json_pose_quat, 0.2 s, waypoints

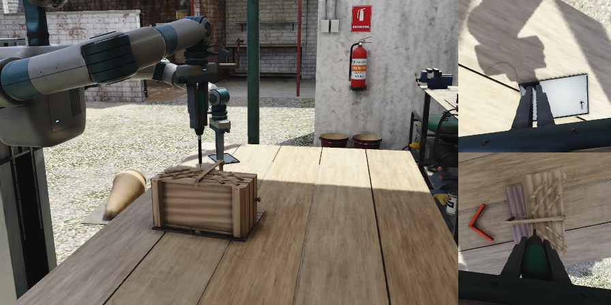R 570 -37 1059, 0 0 -100, -34 -94 0, 32. L 473 559 784, 0 1 -100, -56 83 1, 7. Base. Camera 962 -1292 1329, -23 94 -26, 97 23 -2
{"right": {"position": [0.570, -0.037, 1.059], "rotation": [0.001, -0.985, 0.175, 0.001], "gripper": 0.032}, "left": {"position": [0.473, 0.559, 0.784], "rotation": [0.000, 0.293, -0.956, -0.003], "gripper": 0.007}, "base": [0.000, 0.000, 0.000]}

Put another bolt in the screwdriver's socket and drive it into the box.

{"right": {"position": [0.570, -0.037, 1.060], "rotation": [0.002, -0.985, 0.175, 0.000], "gripper": 0.023}, "left": {"position": [0.478, 0.551, 0.787], "rotation": [0.000, 0.293, -0.956, -0.004], "gripper": 0.009}}
